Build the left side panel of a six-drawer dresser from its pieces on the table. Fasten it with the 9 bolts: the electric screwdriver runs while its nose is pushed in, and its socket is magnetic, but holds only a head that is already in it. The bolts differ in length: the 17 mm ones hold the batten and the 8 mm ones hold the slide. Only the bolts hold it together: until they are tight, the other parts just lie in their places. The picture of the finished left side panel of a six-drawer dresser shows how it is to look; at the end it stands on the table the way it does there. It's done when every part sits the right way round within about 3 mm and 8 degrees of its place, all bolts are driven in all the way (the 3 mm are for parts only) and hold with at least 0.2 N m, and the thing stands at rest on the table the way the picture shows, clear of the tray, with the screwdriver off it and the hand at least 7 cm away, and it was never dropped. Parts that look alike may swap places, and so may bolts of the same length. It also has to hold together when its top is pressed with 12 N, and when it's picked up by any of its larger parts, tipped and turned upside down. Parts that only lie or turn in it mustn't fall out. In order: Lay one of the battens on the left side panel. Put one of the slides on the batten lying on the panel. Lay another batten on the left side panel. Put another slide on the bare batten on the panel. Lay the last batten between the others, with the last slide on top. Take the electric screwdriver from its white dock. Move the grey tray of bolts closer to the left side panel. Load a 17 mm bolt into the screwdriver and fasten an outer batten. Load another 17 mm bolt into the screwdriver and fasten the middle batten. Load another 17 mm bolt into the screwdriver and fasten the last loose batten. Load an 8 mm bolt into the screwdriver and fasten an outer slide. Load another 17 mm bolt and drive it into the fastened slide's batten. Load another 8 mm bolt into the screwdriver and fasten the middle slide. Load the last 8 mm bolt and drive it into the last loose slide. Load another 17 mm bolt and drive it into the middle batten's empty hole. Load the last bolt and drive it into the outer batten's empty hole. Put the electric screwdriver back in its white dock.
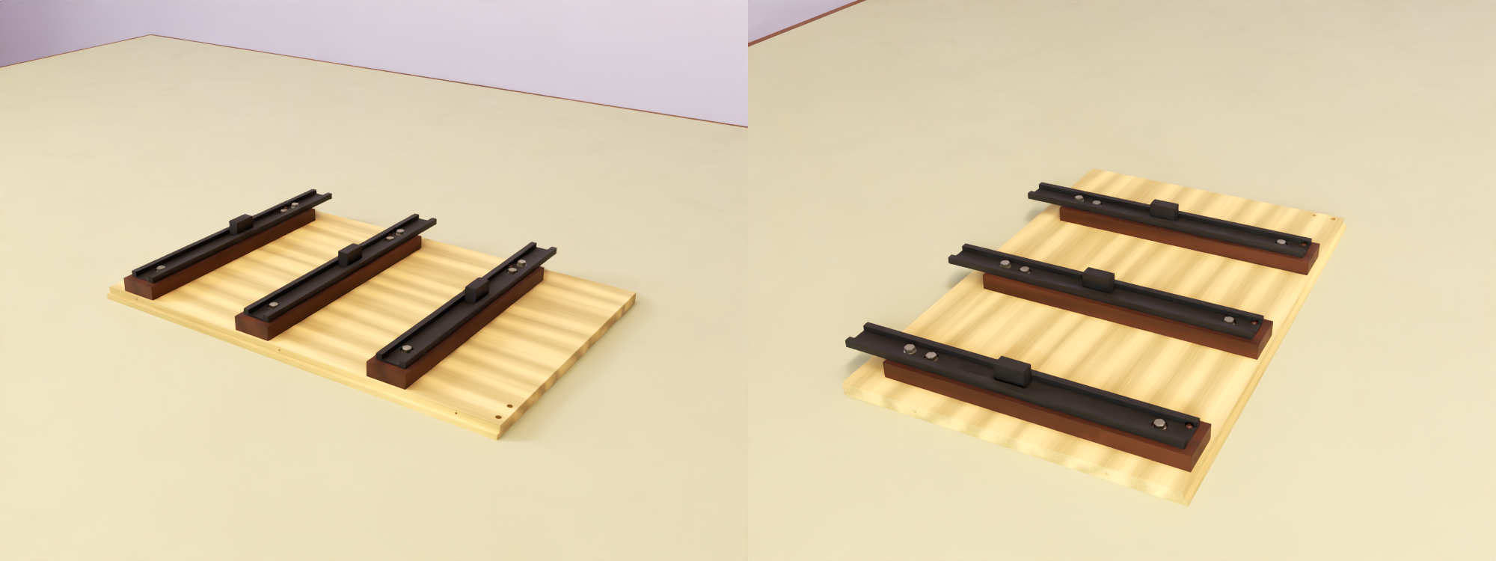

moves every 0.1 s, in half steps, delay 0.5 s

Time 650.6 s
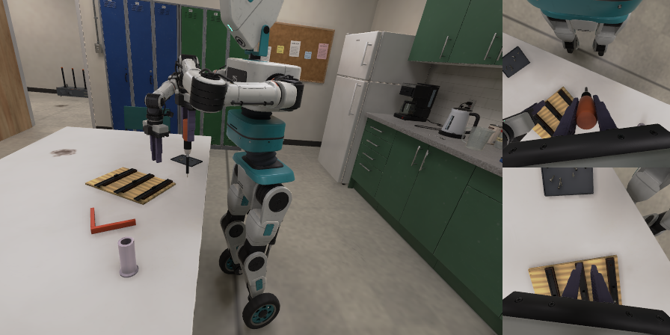C524 R402627526499600500576501435022e408547596 L444585489500600500559500419035e474530418

R499500496 L501498497 B500500429
R498500489502498499500 L502498492501498502500 B500500435
R494500484502496499500 L501498487500496500500 B500500442
R491498479500494500500 L501498483500494500500 B500500450
R488498474501492502500 L499498481500494500500 B500500459
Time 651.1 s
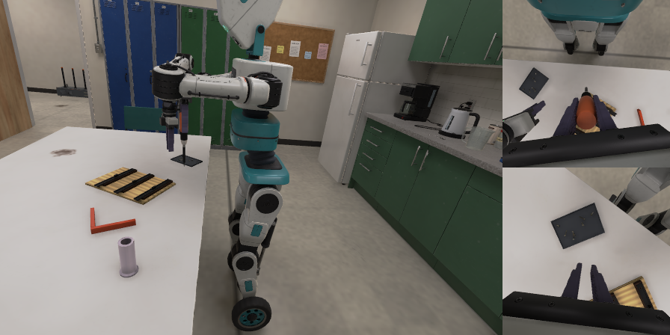C524 R408627564499600500550500414022e434547629 L435585515501600500530500405035e442529439

R485500474501492502500 L500498478500492500500 B500500470
R485500469500492500500 L499498474500490500500 B500500481
R482500466500490500500 L500498471500490500500 B500500491
R482500466500490500500 L500498471500492500500
R487500473500494500500 L500498478500494500500
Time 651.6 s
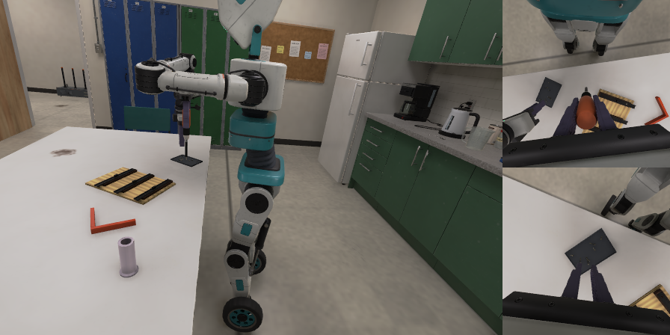C524 R416627584500600500533500406022e458547644 L434585531500600500511500401035e424529457

R491500482500496500500 L501498487499496498500
R494504492 L500502493
L501502497500498500500
hold
hold
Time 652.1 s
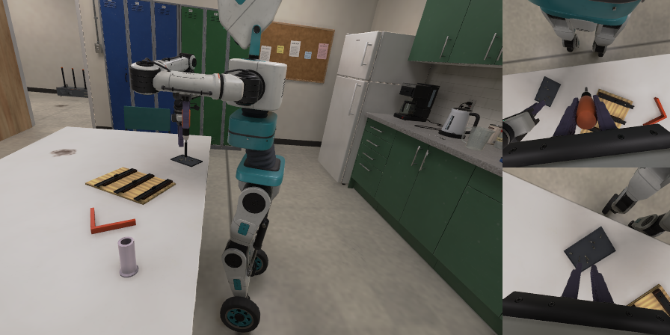C524 R414627580500600501537501407022e458548640 L434585528500600500515500401035e420529455

hold
hold
hold
hold
hold
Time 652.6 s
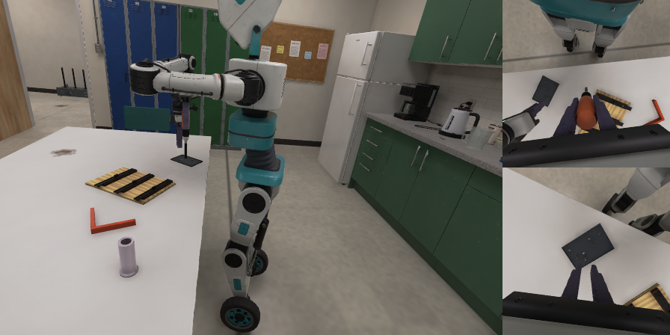C524 R414627579500600501537501407022e457548639 L434586527501600500517500401035e421530454

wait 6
L499498498
R503496501500508500500 L493496493
R507496503503520501500 L480496484
R512500504504538502500 L461502471
R516504506506554501500 L443510458
R517506508506562501500 L432512452
R519508507505564504500 L428512449
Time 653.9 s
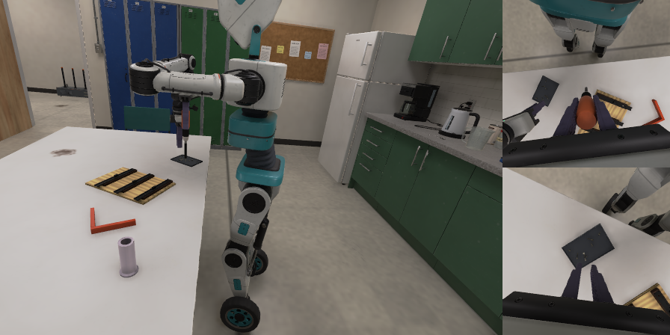C524 R414627579500600501535501406022e458548639 L434586526501600500516500401035e421530454

R520512508506566506500 L430510448
R521512510506566506500 L430510446
R521512510506566506500 L432510444
R521514510506566506493 L431512447
R519516511504566507500 L430512446
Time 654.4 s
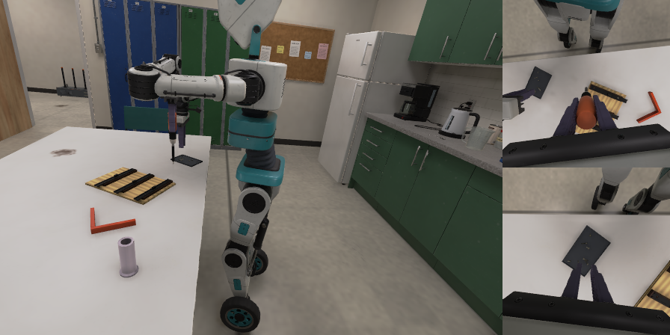C524 R418628581499600505493505400022e458549640 L420588517501600500516500401035e424532444

R519518511504566507488 L429514444
R518520509506566508500 L430512446e509496484
R519520507506566508500 L431508450
R519520507504564509500 L438508457
R519522507504560509500 L450514464
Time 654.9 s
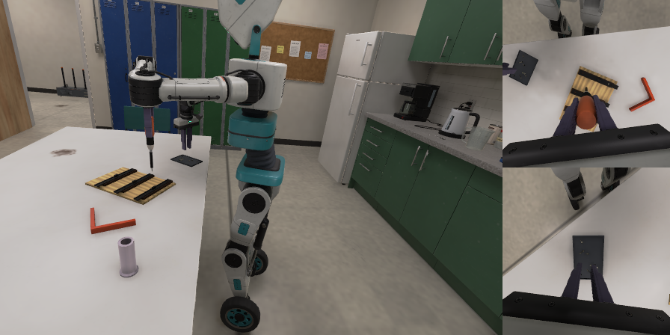C524 R423631583499599511435508424022e461553640 L401591502501600501516500401035e429534434

R516528506503546508500 L470520477
R511532502503528505500 L487524492
R507528503501514502500 L496522498
R501518502 L497516499498500501500
R499508503 L497506499
